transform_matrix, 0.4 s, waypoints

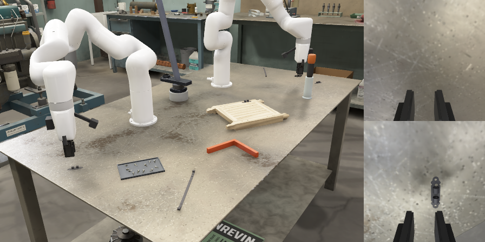R 140 -762 73, 0 0 -100, 77 -64 0, 22. L 436 561 94, 0 -1 -100, -52 85 -1, 22. Camera 1088 -1303 596, -58 71 -39, 78 62 -3
right matrix: 0.642 0.766 0.000 0.140 0.766 -0.642 -0.003 -0.762 -0.002 0.002 -1.000 0.073; gripper: 0.022
left matrix: -0.854 -0.521 -0.003 0.436 -0.521 0.854 -0.008 0.561 0.007 -0.005 -1.000 0.094; gripper: 0.022

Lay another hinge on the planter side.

right matrix: 0.642 0.766 0.002 0.139 0.766 -0.642 -0.002 -0.762 -0.001 0.003 -1.000 0.073
left matrix: -0.497 -0.867 -0.003 0.512 -0.867 0.497 -0.001 0.658 0.002 0.002 -1.000 0.067
